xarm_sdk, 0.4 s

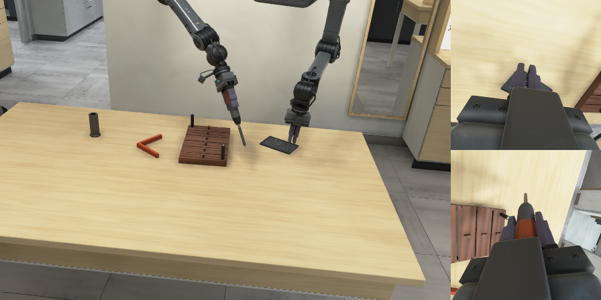R 498 -32 242, 35 51 -79, 57 55 61, 34. L 378 196 96, 8 -7 -99, 31 -95 9, 8. Base. Camera 1960 490 893, -82 -30 -48, -37 93 6
right.set_servo_cartesian([498.2, -31.7, 241.7, 142.3, -5.5, 138.4])
right.set_gripper_position(307)
left.set_servo_cartesian([378.1, 195.8, 95.9, 174.6, -3.0, 18.4])
left.set_gripper_position(72)
base.move(0.0, 0.0, 0.0)

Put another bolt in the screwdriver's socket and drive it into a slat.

right.set_servo_cartesian([560.3, -107.7, 244.0, 158.7, -3.6, 137.0])
right.set_gripper_position(0)
left.set_servo_cartesian([301.3, 157.8, 56.0, 178.1, -10.4, -2.2])
left.set_gripper_position(162)
